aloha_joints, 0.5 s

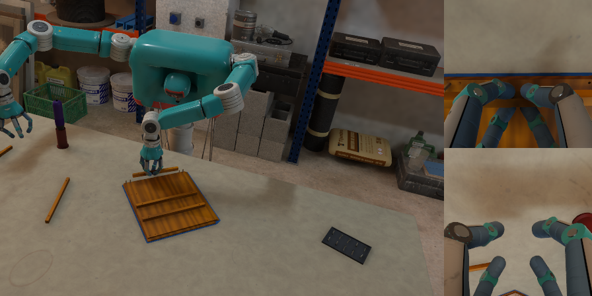R joints 74 86 -90 76 -59 71 47, 459 -520 127, 0 25 -97, -65 73 19, 41, tips 0 -28 123, 28 0 123, 0 27 123, -28 0 123. L joints 92 17 -96 79 -87 68 -110, 440 -7 46, 0 1 -100, -99 16 0, 12, tips 0 13 123, 13 0 122, 0 -12 123, -12 0 123. Torso joints 408. Base. Camera 1563 343 915, -84 -7 -53, -15 98 12
[1.597, 0.299, -1.673, 1.384, -1.511, 1.181, -1.922, 0.10, 0.000, 0.013, 0.123, 0.013, 0.000, 0.122, 0.000, -0.012, 0.123, -0.012, 0.000, 0.123, 1.294, 1.504, -1.565, 1.329, -1.029, 1.240, 0.816, 0.33, 0.000, -0.028, 0.123, 0.028, 0.000, 0.123, 0.000, 0.027, 0.123, -0.028, 0.000, 0.123, 0.408, 0.000, 0.000, 0.000]

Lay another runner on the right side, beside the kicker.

[1.612, 0.300, -1.685, 1.385, -1.494, 1.171, -1.923, 0.00, 0.000, 0.001, 0.116, -0.001, 0.000, 0.114, -0.001, 0.002, 0.115, 0.004, 0.000, 0.115, 1.338, 1.410, -1.721, 1.060, -1.124, 1.210, 0.698, 0.33, 0.000, -0.028, 0.123, 0.028, 0.000, 0.123, 0.000, 0.027, 0.123, -0.029, 0.000, 0.123, 0.406, 0.000, 0.000, 0.000]
